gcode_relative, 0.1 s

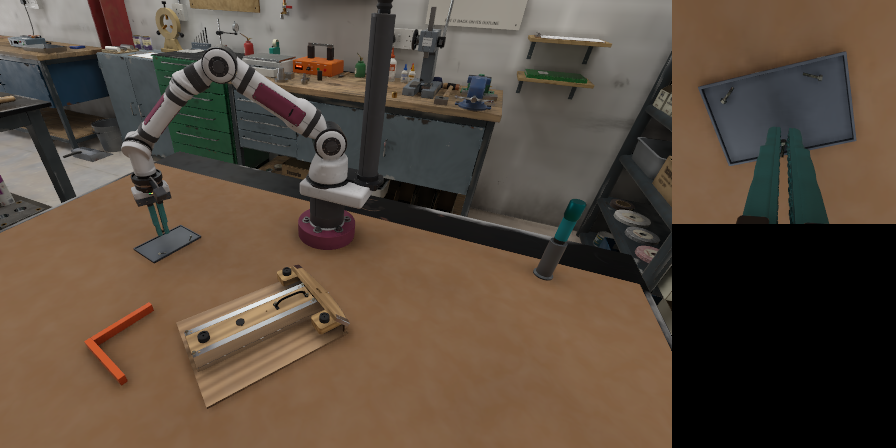R 242 -391 42, -1 -2 -100, 87 -50 0, 6. Camera 785 337 599, -78 -30 -55, -39 92 4

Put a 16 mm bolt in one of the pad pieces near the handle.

G91 G1 X-0.1 Y4.6 Z18.5 A2.8 B0.3 C1.7 S3.2
